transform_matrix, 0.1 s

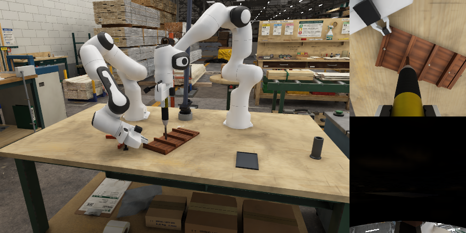R 504 -100 40, -35 79 -50, -92 -40 -1, 0. L 440 -10 228, 0 0 -100, -100 0 0, 35. Camera 1548 340 538, -92 -25 -31, -25 97 -2
right matrix: 0.206 -0.916 -0.346 0.504 -0.455 -0.402 0.795 -0.100 -0.866 -0.006 -0.499 0.040; gripper: 0.000
left matrix: 0.001 -1.000 -0.003 0.440 -1.000 -0.001 0.004 -0.010 -0.004 0.003 -1.000 0.228; gripper: 0.035

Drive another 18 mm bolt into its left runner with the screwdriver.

right matrix: 0.203 -0.916 -0.345 0.503 -0.460 -0.400 0.793 -0.101 -0.864 -0.002 -0.503 0.035
left matrix: 0.001 -1.000 -0.003 0.439 -1.000 -0.001 0.002 -0.010 -0.002 0.003 -1.000 0.225; gripper: 0.028
